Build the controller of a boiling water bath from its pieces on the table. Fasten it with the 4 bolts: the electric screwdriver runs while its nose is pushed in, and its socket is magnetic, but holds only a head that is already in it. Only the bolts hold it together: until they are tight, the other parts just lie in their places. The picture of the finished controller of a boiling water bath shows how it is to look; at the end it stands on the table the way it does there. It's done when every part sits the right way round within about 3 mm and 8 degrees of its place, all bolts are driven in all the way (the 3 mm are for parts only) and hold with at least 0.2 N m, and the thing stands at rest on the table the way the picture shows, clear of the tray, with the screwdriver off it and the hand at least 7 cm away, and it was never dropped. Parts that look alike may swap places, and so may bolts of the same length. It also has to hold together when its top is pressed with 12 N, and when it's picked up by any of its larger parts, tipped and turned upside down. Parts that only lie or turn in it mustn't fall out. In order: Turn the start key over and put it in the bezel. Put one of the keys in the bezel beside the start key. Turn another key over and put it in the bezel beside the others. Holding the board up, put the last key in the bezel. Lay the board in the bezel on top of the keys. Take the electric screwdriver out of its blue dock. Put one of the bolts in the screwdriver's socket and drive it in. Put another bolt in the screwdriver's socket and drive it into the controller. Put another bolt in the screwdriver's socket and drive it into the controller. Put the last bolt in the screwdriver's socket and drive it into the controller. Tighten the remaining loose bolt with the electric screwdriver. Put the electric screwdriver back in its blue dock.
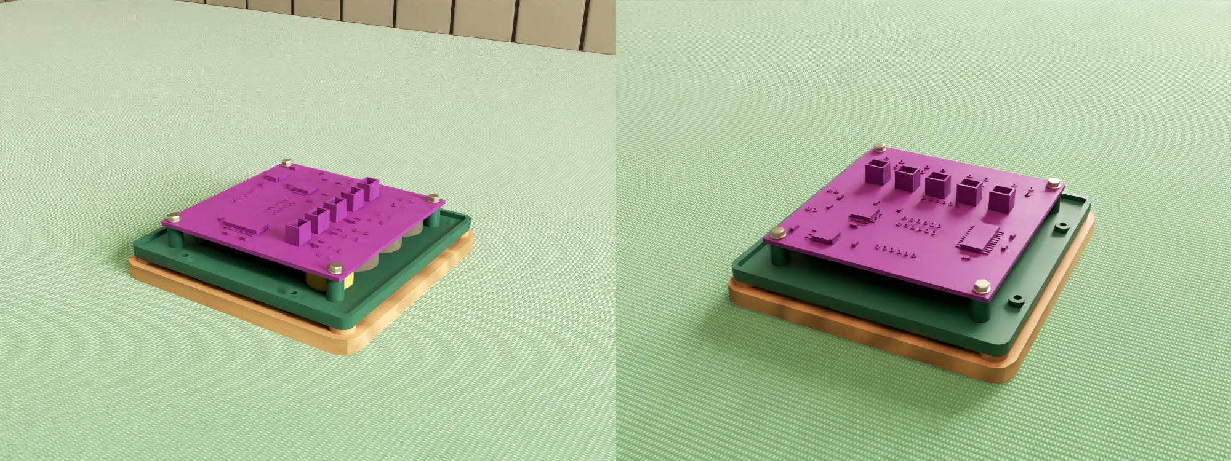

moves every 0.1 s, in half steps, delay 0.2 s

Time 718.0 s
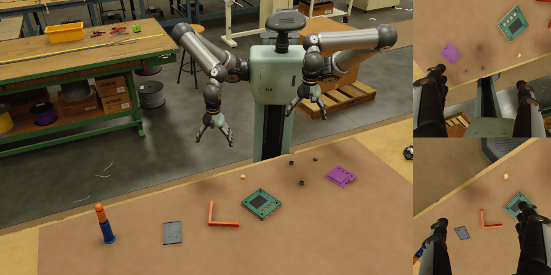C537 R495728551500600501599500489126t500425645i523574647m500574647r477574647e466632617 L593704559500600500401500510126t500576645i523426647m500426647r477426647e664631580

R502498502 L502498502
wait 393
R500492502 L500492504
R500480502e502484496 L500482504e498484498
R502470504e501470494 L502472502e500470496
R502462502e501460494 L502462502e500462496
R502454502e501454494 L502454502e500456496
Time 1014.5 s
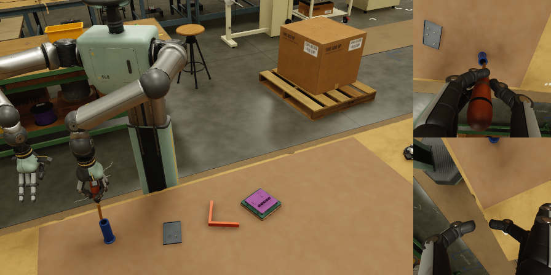C537 R321732495502600501498501400022t500480629i523601631m500519631r477601631e274636547 L383731477497600499408497460022t500522644i523504641m500482647r477488647e450630499

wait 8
Lm500517493
Lt500481493
hold
Lm500516494
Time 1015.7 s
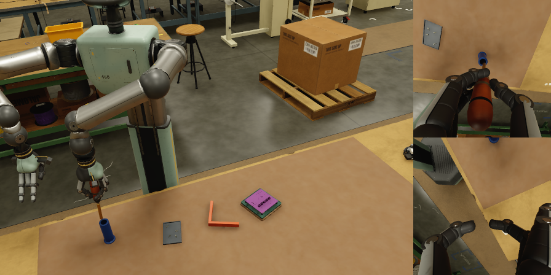C537 R321732495502600501498501400022t500480629i523601631m500519631r477601631e274636547 L383731477497600499408497460022t500522644i523504641m500482646r477488647e450630499

hold
Lr500517492
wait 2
L504490502
L504482502
L502480502
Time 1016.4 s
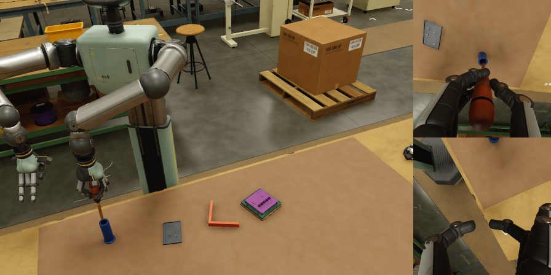C537 R321732495502600501498501400022t500480629i523601631m500519631r477601631e274636547 L383731477497600499408497460022t500522645i523504641m500482646r477489647e450630499

hold
hold
hold
hold
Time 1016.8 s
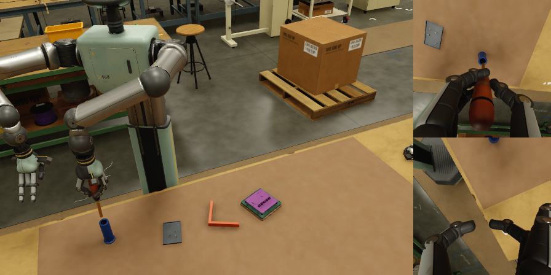C537 R321732495502600501498501400022t500480629i523601631m500519631r477601631e274636547 L383728477497600499408497460022t500522645i523504641m500482646r477489647e450629500

hold
B499502503
B497509514
B495518528
B492528542
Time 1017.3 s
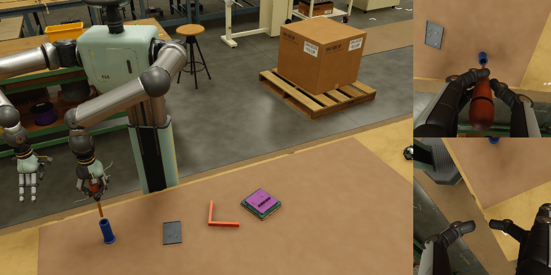C537 R322732495502600501499501400022t500480629i523601631m500519631r477601631e275636547 L384728477498600499409498459022t500522645i523504641m500482646r477489647e451629500

B489536555
B486542564
L507496505498500502500 B485544568
B484546572
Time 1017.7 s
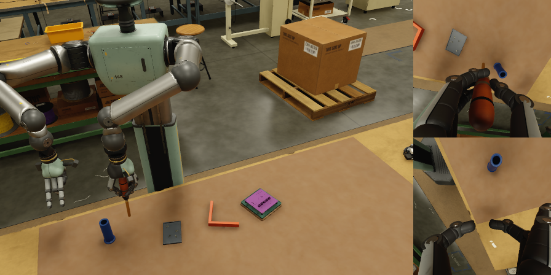C537 R353732487502600502513501401022t500480629i523601631m500519631r477601631e296636533 L417728478498600499415498447022t500522645i523504641m500482646r477489647e477629509

L495494507 B484544570
B485541567
B487537560
B490531548
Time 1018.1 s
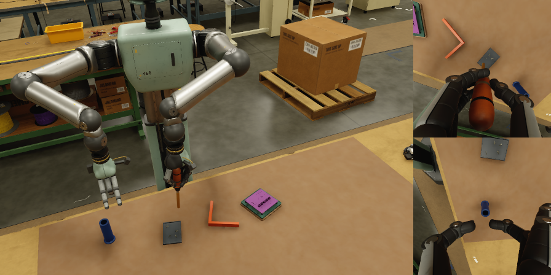C537 R401732485501600502533501406022t500480629i523601631m500519631r477601631e333636518 L465728490498600498428497430022t500522645i523504641m500482646r477489647e516629531

B493522534
B496513521
hold
hold
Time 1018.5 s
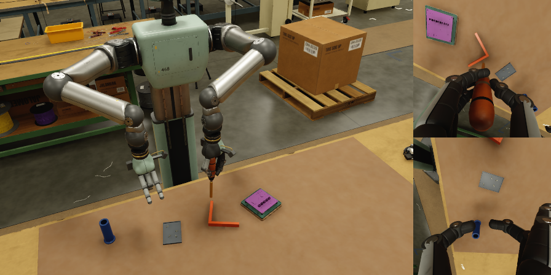C537 R431731489500600502545501411022t500480629i523601631m500519631r477601631e363636511 L495728502497600497438496421022t500522645i523504641m500482646r477489647e541629552

hold
hold
hold
hold
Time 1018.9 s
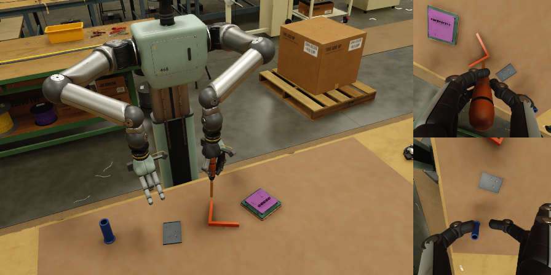C537 R430732488501600502546501411022t500480629i523601631m500519631r477601631e365636511 L493728501498600498439497421022t500522645i523504641m500482646r477489647e543629554

L503496506
hold
hold
Lt500480492
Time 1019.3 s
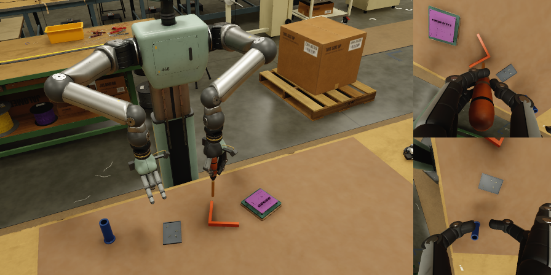C537 R432732488501600502546501411022t500480629i523601631m500519631r477601631e365636511 L495728502498600497439497421022t500522645i523504641m500482646r477489647e543629554

hold
hold
hold
hold
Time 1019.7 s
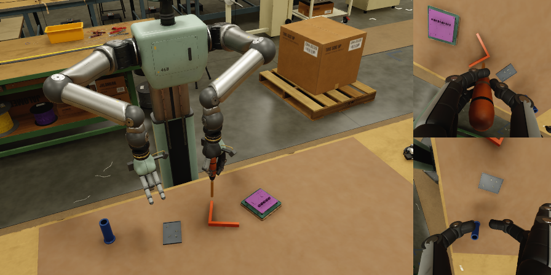C537 R431732488501600502546501411022t500480629i523601631m500519631r477601631e365636511 L494728502498600497439497421022t500522645i523504641m500482646r477489647e543629554

hold
hold
hold
hold
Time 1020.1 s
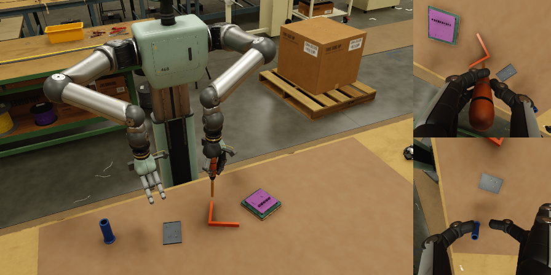C537 R431732488501600502546501411022t500480629i523601631m500519631r477601631e365636511 L494728502498600497439497421022t500522645i523504641m500482646r477489647e543629554

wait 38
Rt500501500i500502498m500499500r500502498
R504510502t500504500m500496500
R510530497500502498500t500505500m500495500e513508495
R515554492499502494500i500502498m500495500
R521572490499504492500t500504500m500495500
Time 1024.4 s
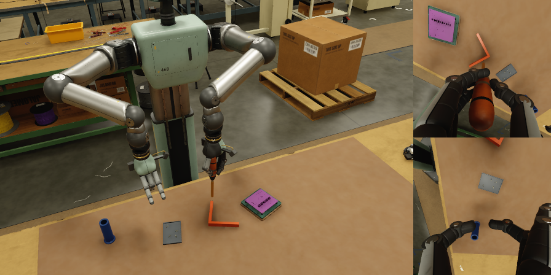C537 R431733488501600502546501411020t500481629i523601631m500518631r477600631e365637511 L494728502498600497439497421022t500522645i523504641m500482646r477489647e543629554

R523586489499504492500t500503500 Lm500516493
R525594487499504492500t500500499i500502498m500497499r500502498e529552493
R527596485497504490500t500503498i500499500m500494497r500499500
R528598483497504490500t500504497i500496503m500492496r500496504
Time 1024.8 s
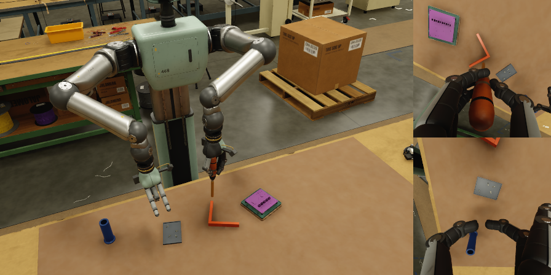C537 R435748485506600502544499410009t500485629i523600631m500512631r477600631e369645509 L494728502498600497439497421022t500522645i523504641m500482646r477489647e543629554

R527596485497504490500t500501500i500498501m500502501r500498501e538560500
R525590485497506490500t500500501i500508493m500504502r500504497
R517580490497504492500r500507494 Lm500516494r500517493
R510570497
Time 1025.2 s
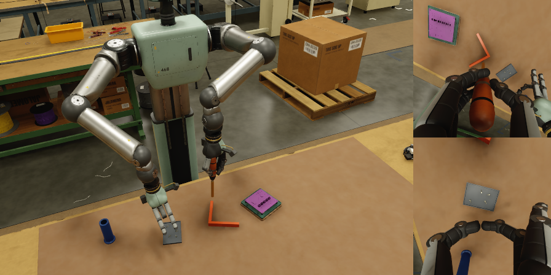C537 R441767482512599502541497409001t500488627i523595636m500506628r477596635e376657509 L494728502498600497439497421022t500522645i523504641m500482646r477489647e543628554

R506556497498502496500i500504496
R504554500
R502546502i500502498e528528503
R502532504i500502498 Lr500517492
